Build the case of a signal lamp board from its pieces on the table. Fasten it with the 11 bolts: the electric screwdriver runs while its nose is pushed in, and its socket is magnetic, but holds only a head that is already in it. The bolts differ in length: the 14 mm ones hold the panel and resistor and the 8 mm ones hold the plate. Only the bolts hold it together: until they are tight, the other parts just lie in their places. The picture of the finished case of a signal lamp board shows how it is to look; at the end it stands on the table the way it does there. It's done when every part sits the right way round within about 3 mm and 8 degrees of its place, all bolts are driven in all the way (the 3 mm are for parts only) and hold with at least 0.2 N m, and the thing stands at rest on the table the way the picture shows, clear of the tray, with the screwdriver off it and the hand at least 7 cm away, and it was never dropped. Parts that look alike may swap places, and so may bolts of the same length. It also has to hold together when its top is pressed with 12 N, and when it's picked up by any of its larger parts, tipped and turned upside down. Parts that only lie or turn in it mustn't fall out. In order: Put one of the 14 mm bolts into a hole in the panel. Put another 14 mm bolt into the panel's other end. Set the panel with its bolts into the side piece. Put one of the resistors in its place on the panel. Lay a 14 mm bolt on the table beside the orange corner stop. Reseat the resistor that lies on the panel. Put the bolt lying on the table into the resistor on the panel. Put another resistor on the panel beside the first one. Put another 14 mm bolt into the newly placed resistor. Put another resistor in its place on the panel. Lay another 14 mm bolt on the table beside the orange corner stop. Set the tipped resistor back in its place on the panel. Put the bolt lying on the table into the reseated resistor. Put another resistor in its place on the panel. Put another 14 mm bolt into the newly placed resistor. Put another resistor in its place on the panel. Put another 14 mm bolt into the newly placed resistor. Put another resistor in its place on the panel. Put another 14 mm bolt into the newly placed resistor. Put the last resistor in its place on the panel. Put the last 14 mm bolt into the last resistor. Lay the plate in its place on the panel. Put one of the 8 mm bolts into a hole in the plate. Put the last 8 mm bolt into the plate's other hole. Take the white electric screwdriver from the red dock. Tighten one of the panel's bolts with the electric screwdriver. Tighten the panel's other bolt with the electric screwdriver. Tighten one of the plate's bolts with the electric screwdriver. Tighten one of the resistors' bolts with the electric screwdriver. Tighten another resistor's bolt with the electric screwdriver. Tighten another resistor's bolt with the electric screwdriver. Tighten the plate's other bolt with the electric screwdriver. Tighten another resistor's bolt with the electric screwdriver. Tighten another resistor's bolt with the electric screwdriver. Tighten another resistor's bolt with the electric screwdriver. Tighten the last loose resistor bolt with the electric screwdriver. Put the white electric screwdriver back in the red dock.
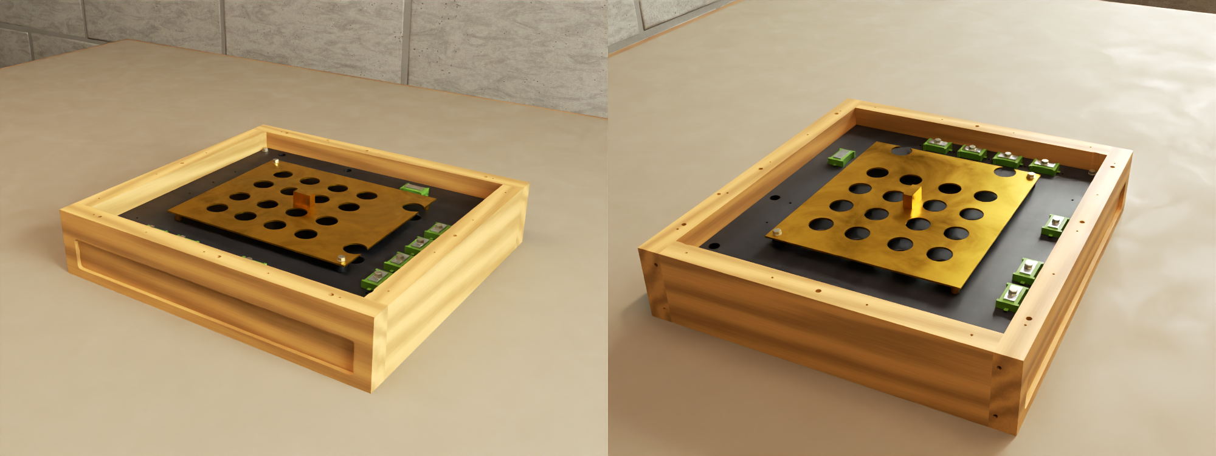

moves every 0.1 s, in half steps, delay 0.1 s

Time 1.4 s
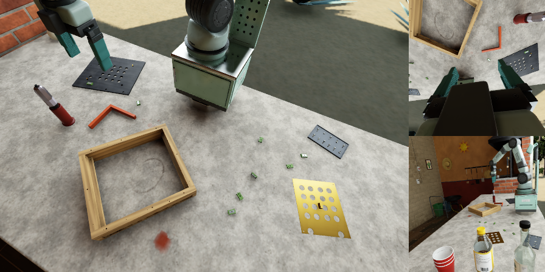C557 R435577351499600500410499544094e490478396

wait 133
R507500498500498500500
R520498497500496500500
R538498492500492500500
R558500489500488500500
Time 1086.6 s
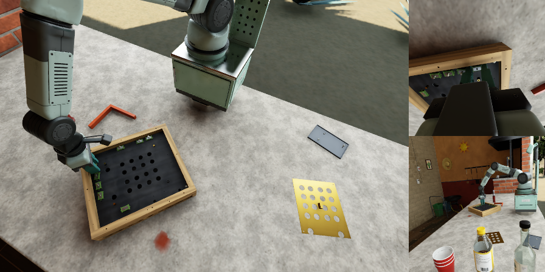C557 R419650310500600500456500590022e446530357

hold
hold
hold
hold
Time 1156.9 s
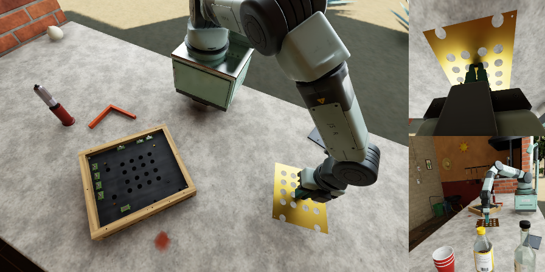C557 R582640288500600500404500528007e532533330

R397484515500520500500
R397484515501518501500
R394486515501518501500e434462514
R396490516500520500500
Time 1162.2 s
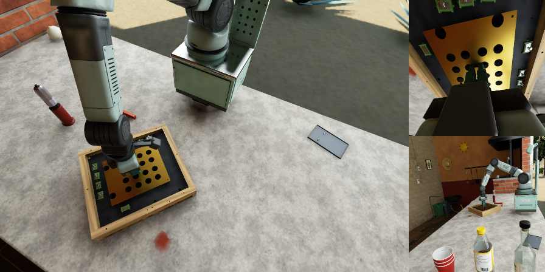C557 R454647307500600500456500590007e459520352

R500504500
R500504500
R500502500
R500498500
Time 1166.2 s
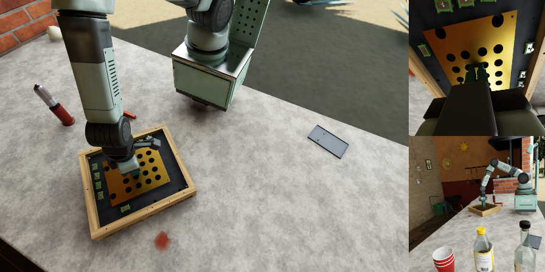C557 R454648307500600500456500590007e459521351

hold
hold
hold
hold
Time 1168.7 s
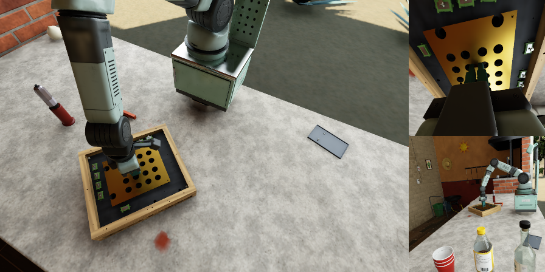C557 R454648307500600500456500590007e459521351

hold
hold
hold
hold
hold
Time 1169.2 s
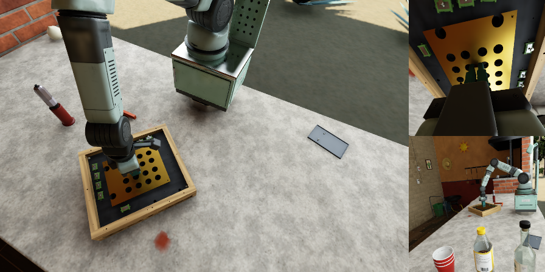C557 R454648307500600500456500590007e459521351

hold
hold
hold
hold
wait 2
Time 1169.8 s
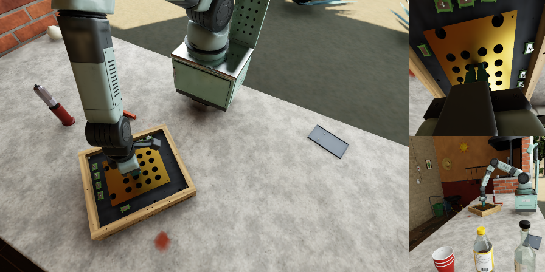C557 R454648307500600500456500590007e459521351

R500500500500500500514
R500500500499500501511
hold
hold
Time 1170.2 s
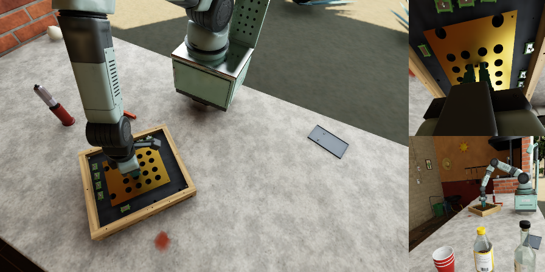C557 R454648307500600499456500590021e459521351

R500492500
R501478499
R511466500
R531460499501498501500
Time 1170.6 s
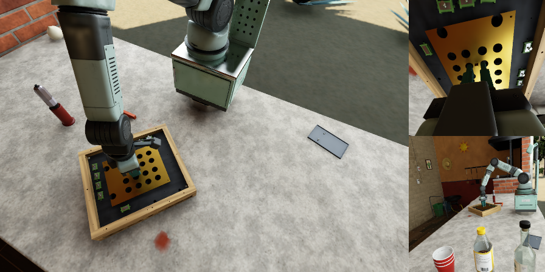C557 R454646307499600499456500590018e460519352

R557464499504496504503
R582472496504492507500
R598482497504492507500
R600488500504492510495
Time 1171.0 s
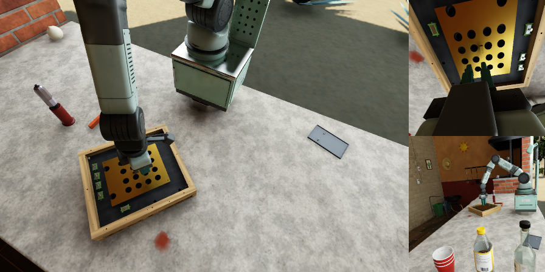C557 R466638306496600501453497588021e470512351

R602490501503492508494e583482477
R608492504503492508500
R605494504502492510500
R608496507500490508500
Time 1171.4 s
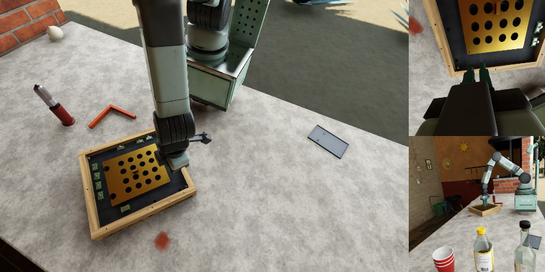C557 R488636306490599503448492585015e489507346

R605496509500490508500
R603498511499492510500e586496497
R605498512497492509500
R605500515497492509503
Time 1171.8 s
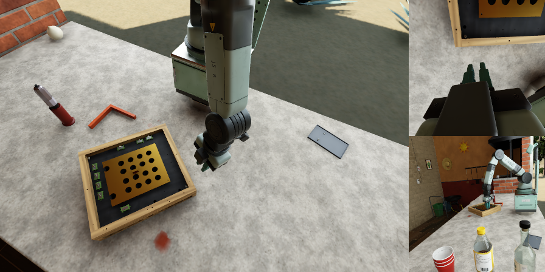C557 R512635308482598502443488581015e509506344

R606500517497492509500
R604500517496492510500
R604500519494492509494
R602502524494490509500
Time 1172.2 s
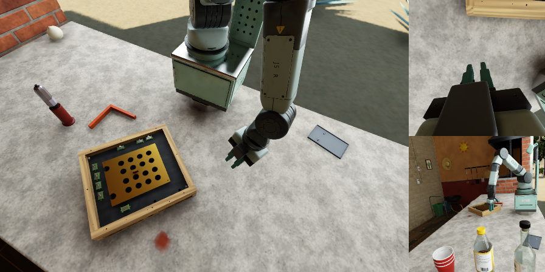C557 R535635312475597498439486578018e529506346

R599502527494490509500e570512520
R604504528493492507500
R598504528493492504500
R604506531492490506500
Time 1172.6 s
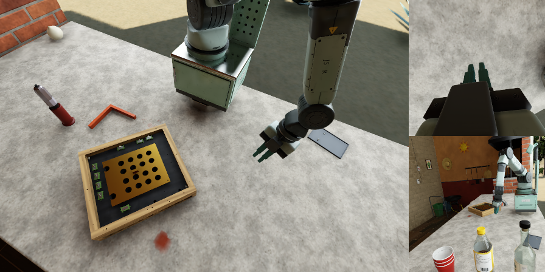C557 R557635317470595492435486575012e546509351

R600508532492490506500
R600508535490490504503
R598508536490492504500
R600508541490492504500
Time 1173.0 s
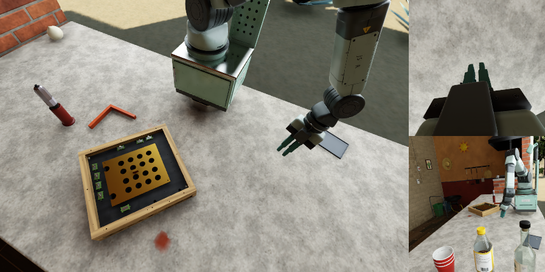C557 R579637324467593483430488570012e562514358

R594510541489490503496
R594512544489490503500
R597514546490490502500
R597516549489490500500
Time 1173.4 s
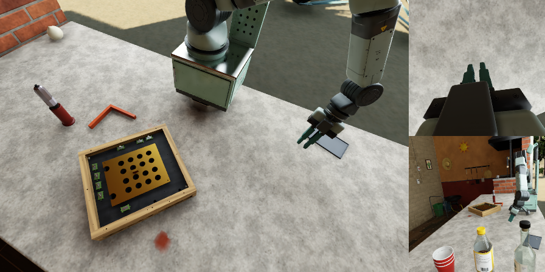C557 R601639333465590474426491566013e576521368

R593520548489490500500e552548544
R589526549489490500500
R579532545487490499500
R567536540489490497500
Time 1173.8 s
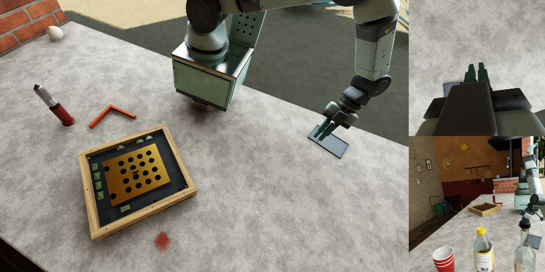C557 R621643344467587464421495562010e587532378

R549534527493494499500
R529528516496496499500
R513518507
R506510503
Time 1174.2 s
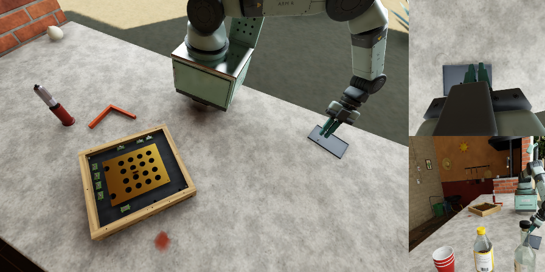C557 R632651351469585457418500558010e594542385

hold
R501502501
hold
hold
hold
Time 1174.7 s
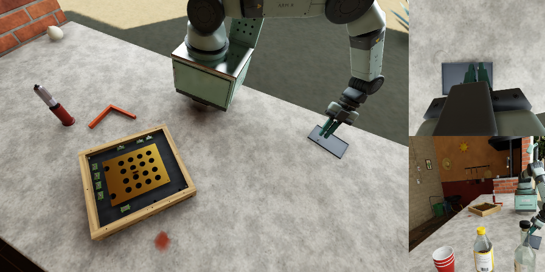C557 R633652351470585457418500557010e595544386

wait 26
R500500500499500501500
R500502500492500506500
R499506499486500509500
R499508499483500512500
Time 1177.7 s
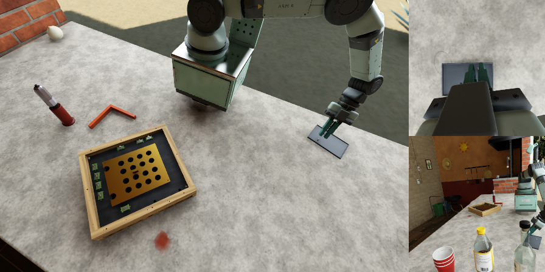C557 R633652351468582454418500557010e595545387

R499506496483502512500
R499508499482502513500
R499508499482500513500e512544520
R499506501483500512500e507544510
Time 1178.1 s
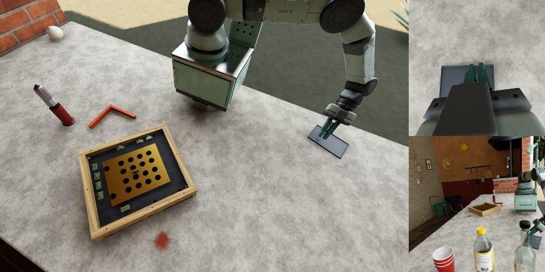C557 R633654351460572444419500558010e598553393

R500506500483500512500
R499506499485500510500e504542504
R499504499490500507500
R499504499493500504500
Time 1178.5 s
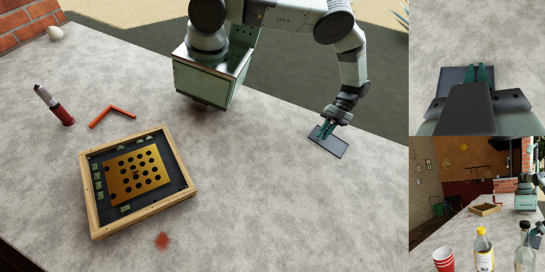C557 R633655351454562436419500558010e600563395

R500506500494500503500e500520497
R500506500
R500506500
R501504501
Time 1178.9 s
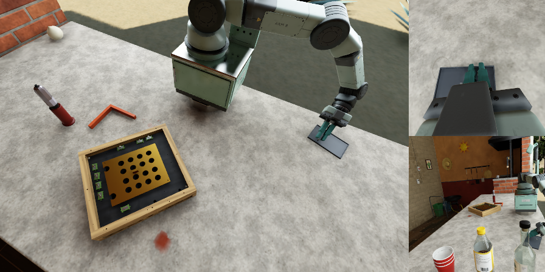C557 R633657350453559435419500558010e600567394

R500504500
R500504500
R500506500
R500506500
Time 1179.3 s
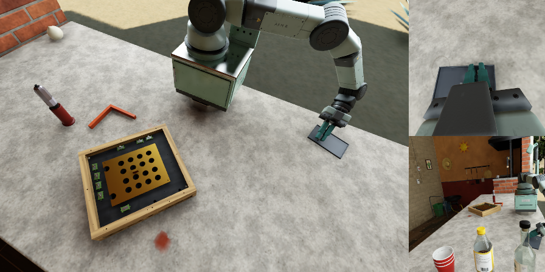C557 R633657350453559434419500558010e600568394

R500506500
R500506500
R500500500
hold
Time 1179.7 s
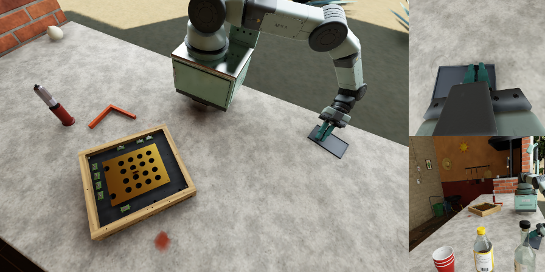C557 R633658350453559434419500558010e600569394

hold
hold
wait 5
R500500500499500501489
hold
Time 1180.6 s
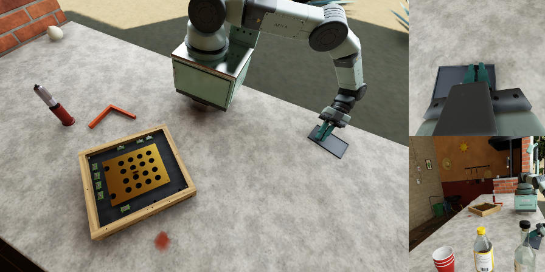C557 R633658350453559434419500558010e600568394

R500502500500500500500
hold
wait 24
R500498500
R499486499
